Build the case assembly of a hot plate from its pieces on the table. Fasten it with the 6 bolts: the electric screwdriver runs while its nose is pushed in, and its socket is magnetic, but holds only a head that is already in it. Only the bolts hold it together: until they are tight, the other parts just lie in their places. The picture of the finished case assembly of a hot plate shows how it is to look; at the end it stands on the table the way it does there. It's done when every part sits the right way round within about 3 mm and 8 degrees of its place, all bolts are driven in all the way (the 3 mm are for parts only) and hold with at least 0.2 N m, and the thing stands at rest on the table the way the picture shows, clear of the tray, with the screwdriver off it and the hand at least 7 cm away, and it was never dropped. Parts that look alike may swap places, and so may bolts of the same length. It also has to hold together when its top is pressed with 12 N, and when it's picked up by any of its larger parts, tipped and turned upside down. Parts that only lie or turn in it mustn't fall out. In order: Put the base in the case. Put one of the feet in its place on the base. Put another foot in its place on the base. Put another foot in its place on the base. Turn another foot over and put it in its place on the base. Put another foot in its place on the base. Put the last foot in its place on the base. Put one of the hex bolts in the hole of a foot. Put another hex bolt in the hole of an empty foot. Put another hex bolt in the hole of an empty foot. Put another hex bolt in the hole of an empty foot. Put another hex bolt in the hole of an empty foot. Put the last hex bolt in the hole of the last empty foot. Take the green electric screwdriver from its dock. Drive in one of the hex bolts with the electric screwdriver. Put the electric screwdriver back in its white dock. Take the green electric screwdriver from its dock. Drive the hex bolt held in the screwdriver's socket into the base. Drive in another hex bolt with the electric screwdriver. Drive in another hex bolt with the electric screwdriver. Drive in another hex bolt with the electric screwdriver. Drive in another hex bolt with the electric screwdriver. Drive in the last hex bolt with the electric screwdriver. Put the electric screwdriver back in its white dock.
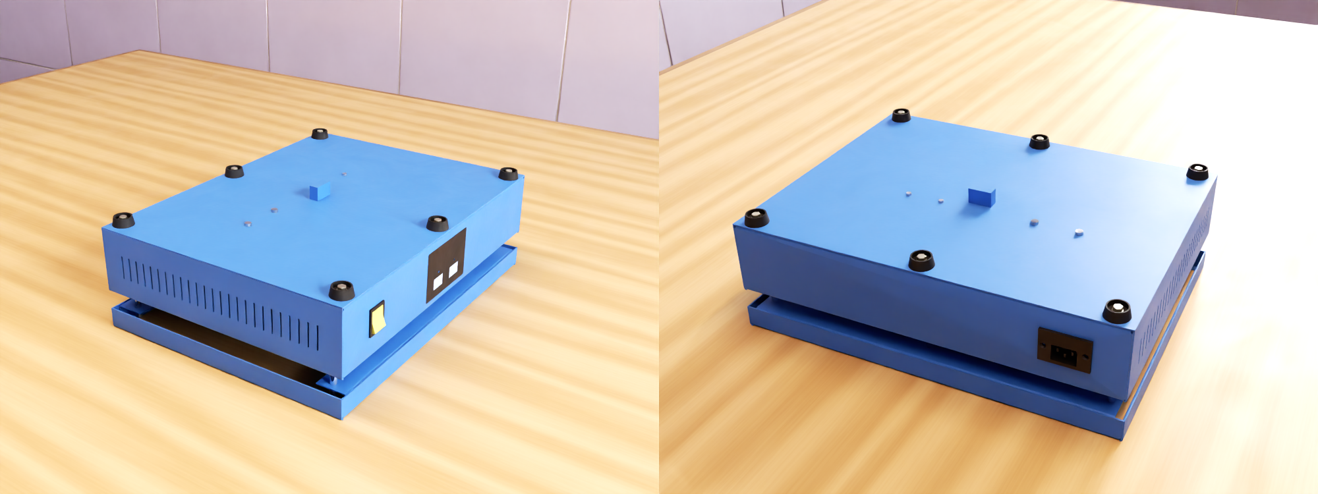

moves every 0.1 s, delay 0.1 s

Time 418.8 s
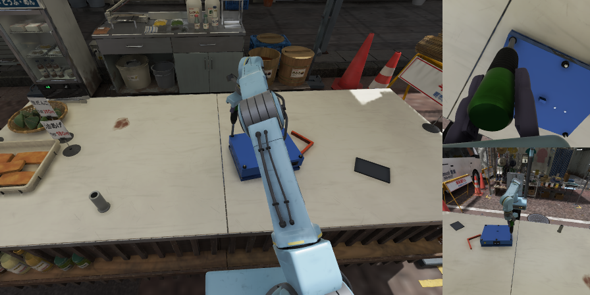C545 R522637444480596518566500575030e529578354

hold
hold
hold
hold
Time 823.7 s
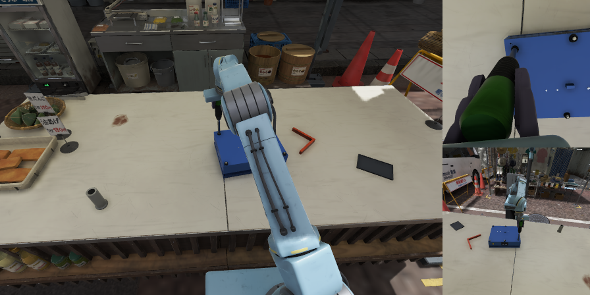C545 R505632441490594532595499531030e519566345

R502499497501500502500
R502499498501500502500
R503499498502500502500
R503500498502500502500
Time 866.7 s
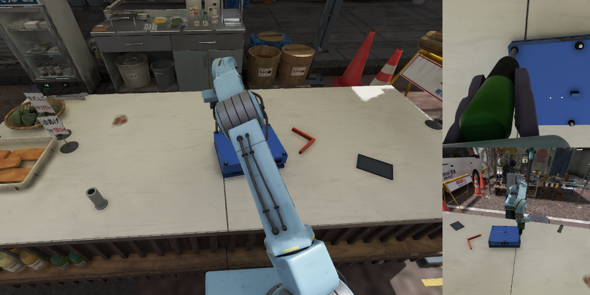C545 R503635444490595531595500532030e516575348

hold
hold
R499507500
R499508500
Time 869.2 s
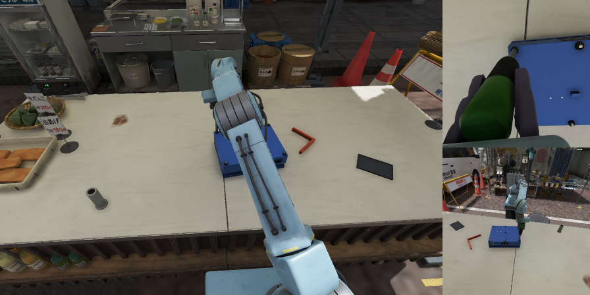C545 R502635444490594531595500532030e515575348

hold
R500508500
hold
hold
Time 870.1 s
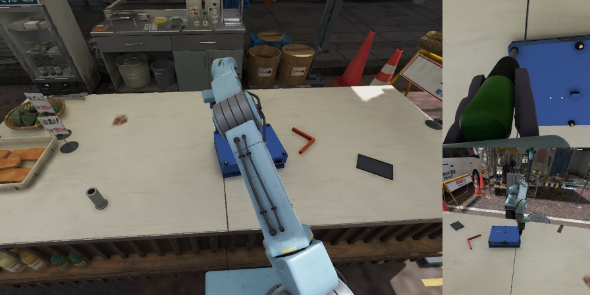C545 R503635444490595531595500532030e514575348

hold
hold
hold
hold
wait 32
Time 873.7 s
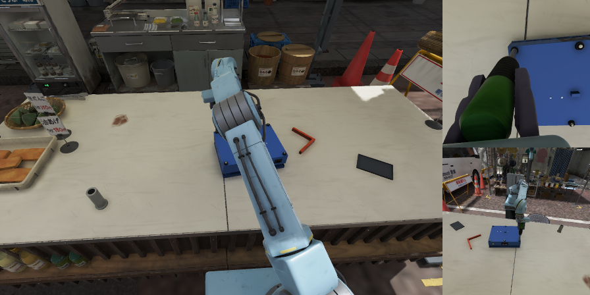C545 R503635444490595531595500532030e514575348

hold
R499507500
R499505500
R499501500e499496502
R500498500
R500497500e499492502
R500495500
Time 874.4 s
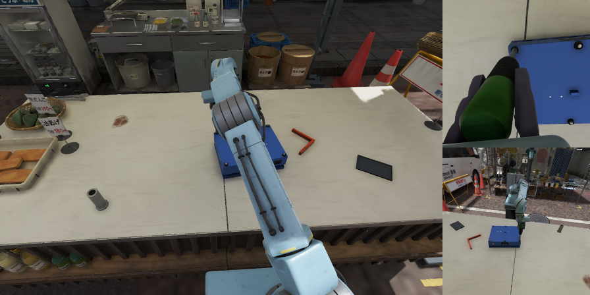C545 R503636444490595531595500532030e514575348

R500494500
R500495499
hold
hold
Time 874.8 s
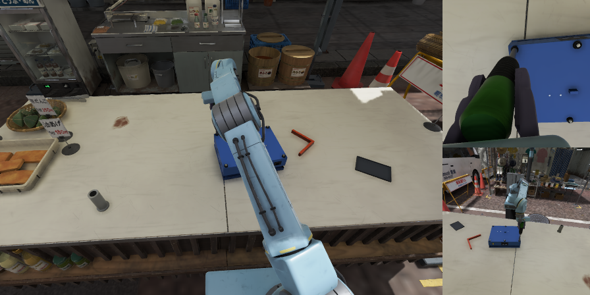C545 R503636444490595531595499531030e514576348

R500500500
hold
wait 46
R500498500
R500496500
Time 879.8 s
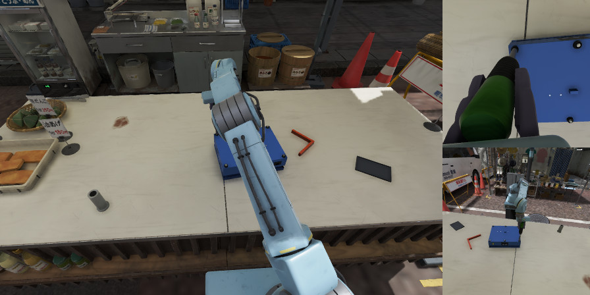C545 R502636444490595530595500531030e514576348

R505493500500499500500
R514491500500497500500
R526491501501494500500
R537492503501492501500
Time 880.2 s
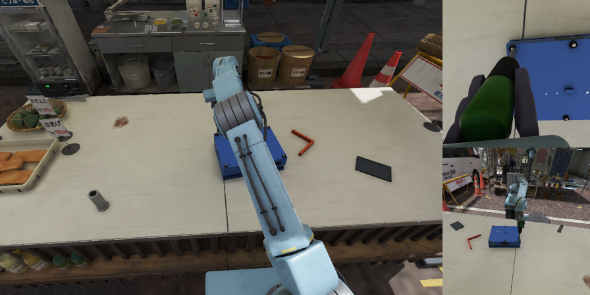C545 R506633444490595530594499534030e518573348

R545491504501490501500
R548493504500489500500
R544495504500489500500
R536499503501491500500
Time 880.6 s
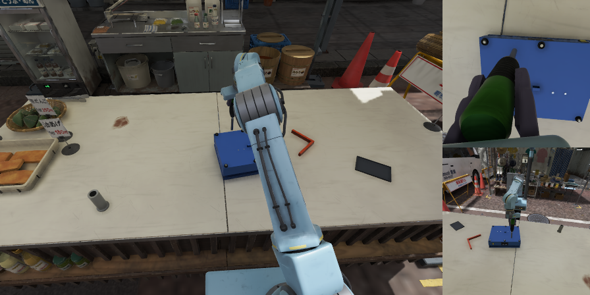C545 R526631446485594529588499548030e531571351

R525503502501494500500
R512505501
R505504501
hold
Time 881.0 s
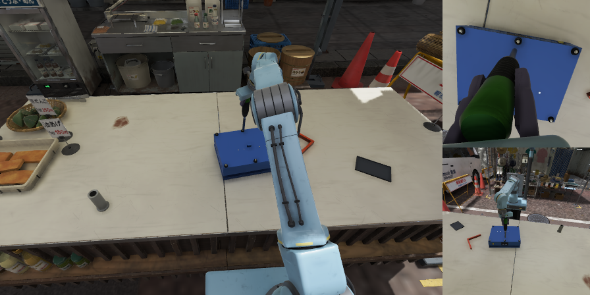C545 R535632447482594528584499555030e536572352

R500499500
hold
hold
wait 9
R500500501
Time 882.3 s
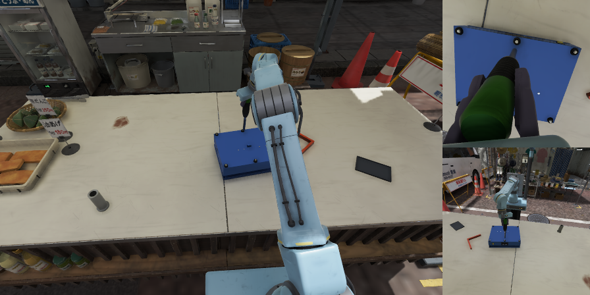C545 R535632447482594529584499555030e536572352

R500501503
R499502507
R498503508
R498504508
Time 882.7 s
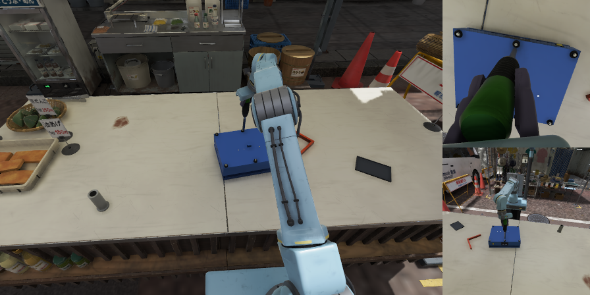C545 R534634449482594528584499555030e537576354

R499504505
R500502503
R501501501
hold
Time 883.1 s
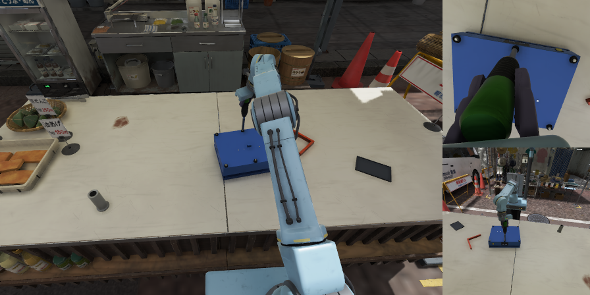C545 R534635451482594528584499555030e538579355

hold
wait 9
R500501500
R500503500
R500505500e501507500
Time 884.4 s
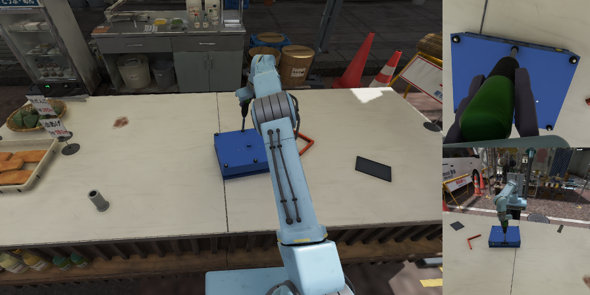C545 R534636451482594529584499555030e538579355

R500504499
R500499500
hold
hold
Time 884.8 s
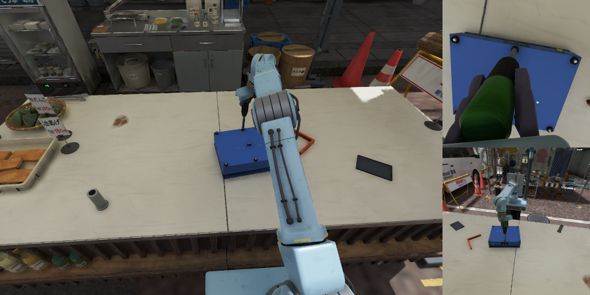C545 R534635451482594528584499555030e538579355

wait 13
R500501500
R500502500
R500504500
R500506500
R500507500
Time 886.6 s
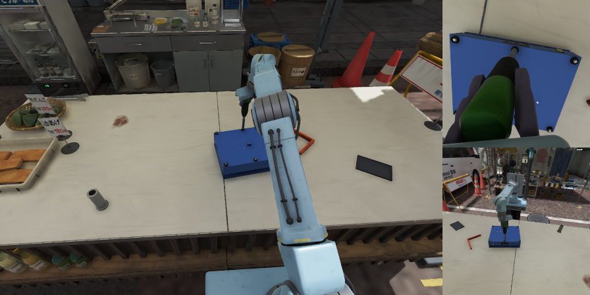C545 R534635451482594529584499555030e538579356

hold
hold
hold
hold
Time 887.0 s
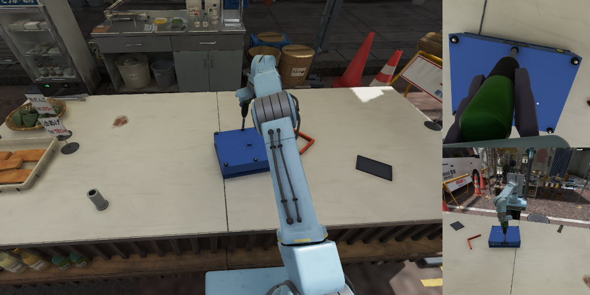C545 R534636451482594529584499555030e538579356

hold
hold
hold
R500505500
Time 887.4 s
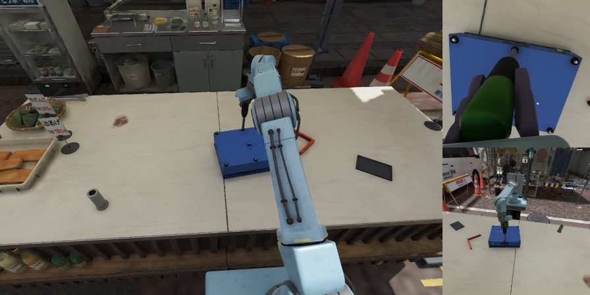C545 R534636451482594529584499555030e538579356

R500506500
R500507501
hold
hold
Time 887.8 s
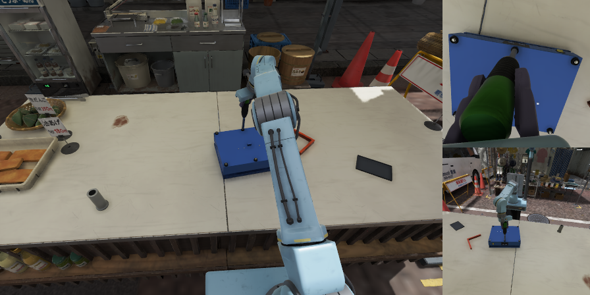C545 R534636451482594529584499555030e538579356

R500506500
R500507500
hold
hold
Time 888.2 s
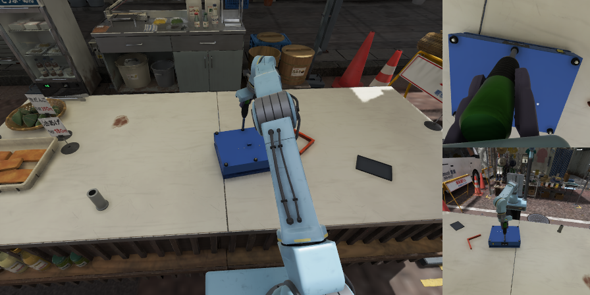C545 R534636451482594529584499555030e538579356

hold
R500508501
hold
hold
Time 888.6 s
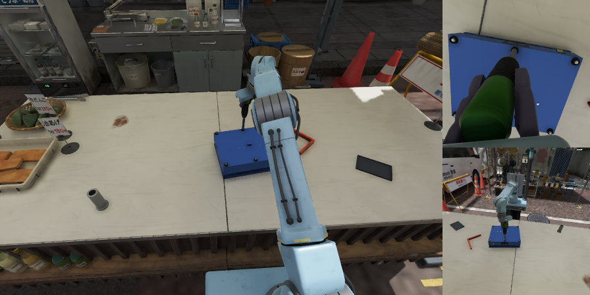C545 R534636451482594529584499555030e538579356

hold
hold
hold
hold
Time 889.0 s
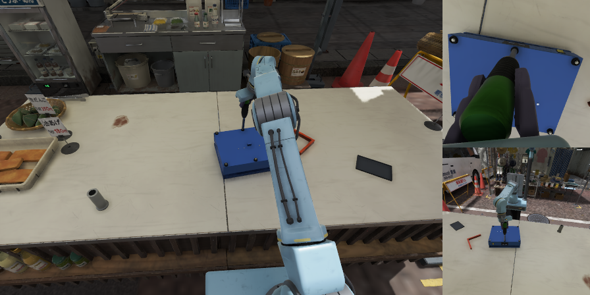C545 R534636451482594529584500555030e538579356

hold
hold
hold
hold
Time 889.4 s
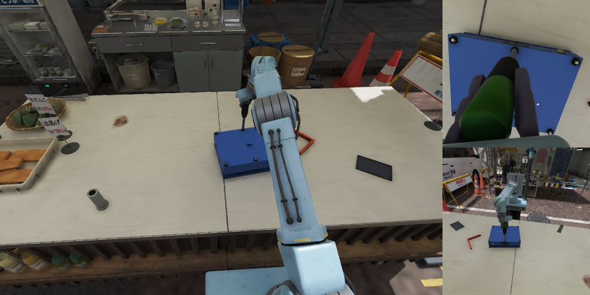C545 R534636451482594529584500555030e538580356

R500507500
hold
hold
R499508501
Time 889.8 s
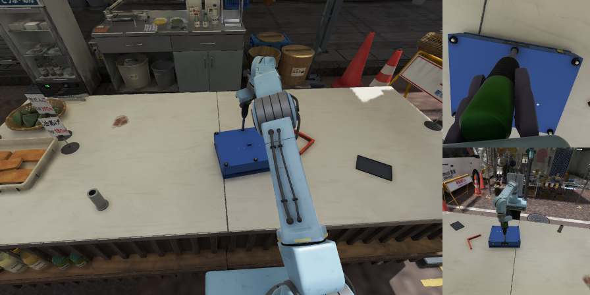C545 R534637451482594529584499555030e538579356

hold
hold
R500507500
hold
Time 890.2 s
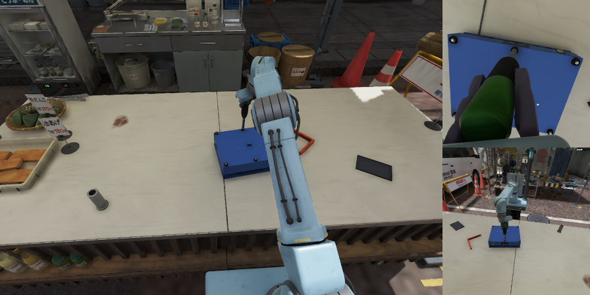C545 R534637451482594529583499555030e538579356

hold
hold
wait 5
R500504500
R500502500
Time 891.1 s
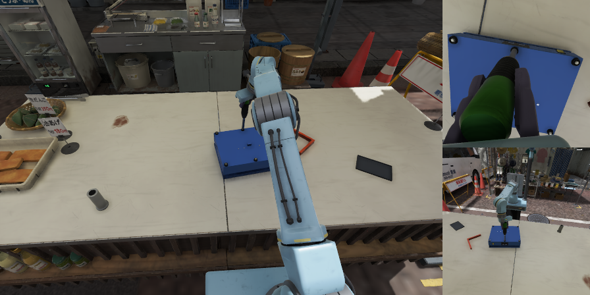C545 R534637451482594529584499555030e538579356

R500500500
R500499500500500500500
R500499500
R500497500
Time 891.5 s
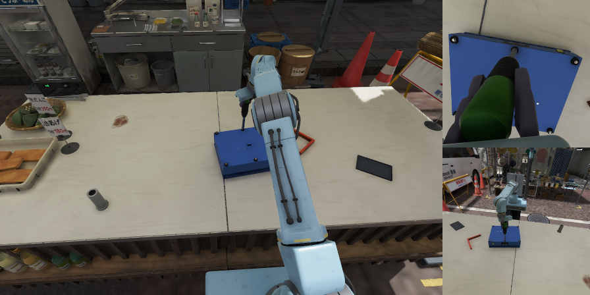C545 R534636451482594529584499555030e538579355

R500495500
R500493500
R501492500
R501495500
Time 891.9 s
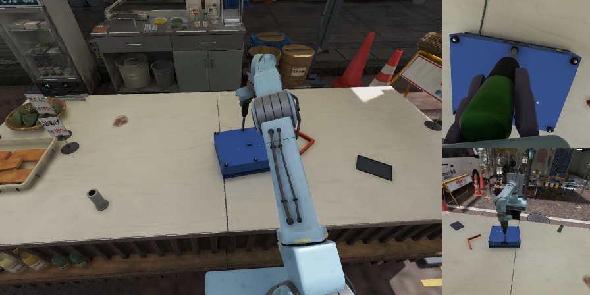C545 R534634451482594529584499555030e538578355

R500495499
R500495499
hold
hold
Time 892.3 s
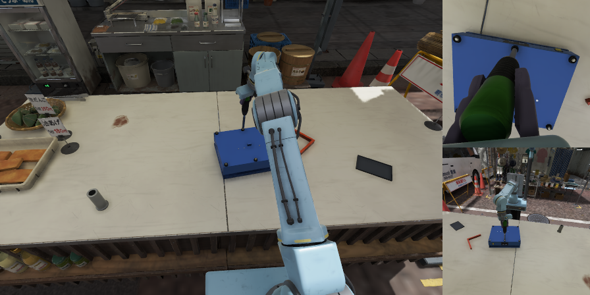C545 R534632451482594529584499555030e538578355

hold
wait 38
R501498500500501500500
R506497500500503500500
R514495500500506500500
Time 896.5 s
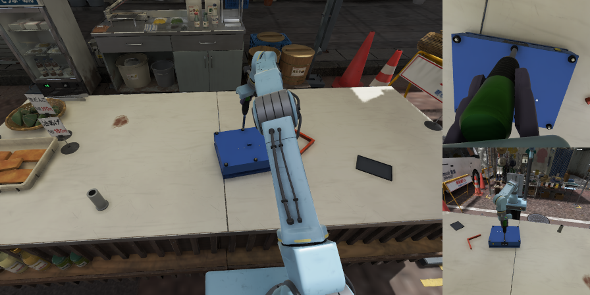C545 R535632451483594529585499553030e538577355

R528494501500512500500
R539493501500519500500
R546493500500523500500
R549494500499523500500
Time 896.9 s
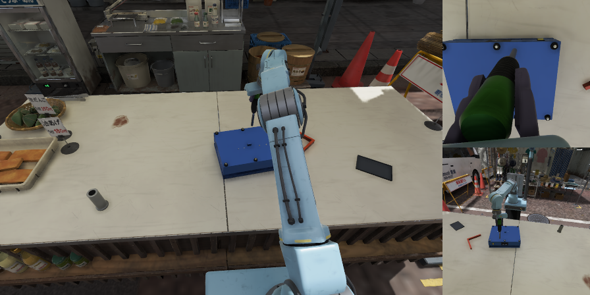C545 R551629451491594533596499529030e542575354

R542498501499520500500
R532502502500516500500
R518503502501509500500
R508504501500503500500
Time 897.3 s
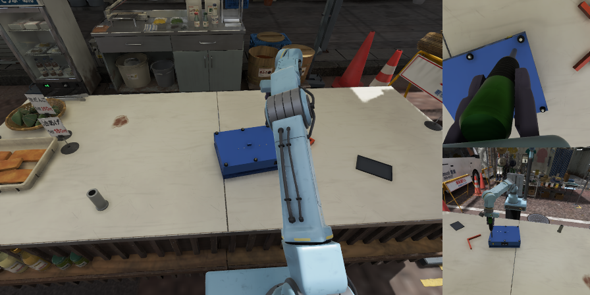C545 R565630452499594534600499506030e547577355

hold
hold
hold
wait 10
R501500501
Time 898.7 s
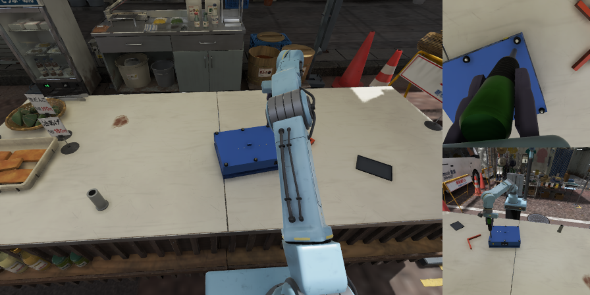C545 R565631452499594533600499506030e547578356

R501500503
R503501506
R504502509
R504504509
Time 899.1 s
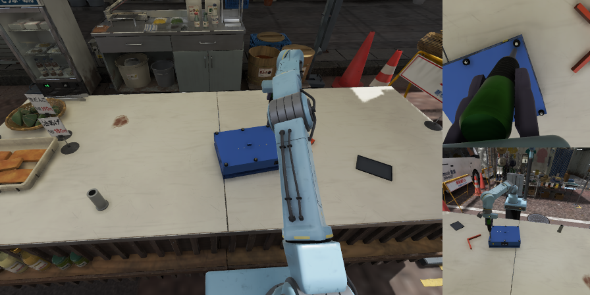C545 R567631454499594533600499506030e550583358

R503504507
R501502503
R500501501
hold
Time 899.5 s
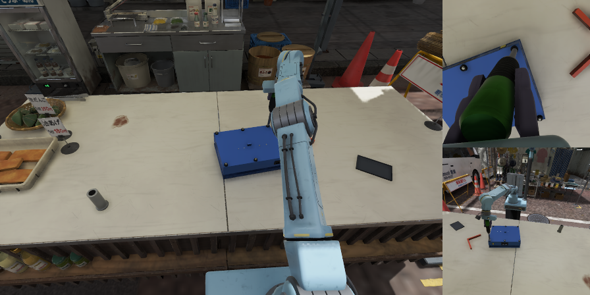C545 R567633456499594533600499506030e552588359

hold
hold
R500499500
hold
hold
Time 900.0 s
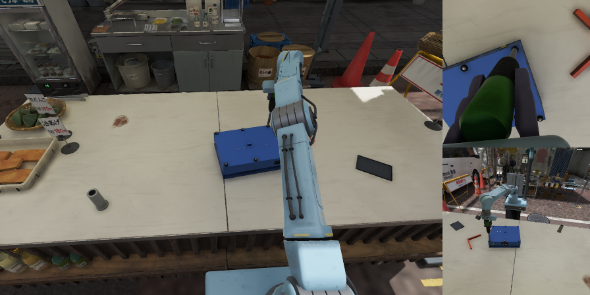C545 R567633456499594533600499506030e553588359

hold
hold
hold
hold
hold
hold
hold
R499499500
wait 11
R500499499
hold
